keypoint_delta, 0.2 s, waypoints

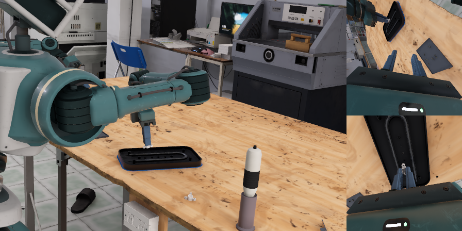R -53 520 1457, 13 99 9, 28 6 -96, 9. L -305 414 1667, 67 65 -35, -54 75 37, 40. Base. Camera 592, 2 28 96, 100 -6 0

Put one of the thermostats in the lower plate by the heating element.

R499516504508502482503499500 L477506533477516517481528503
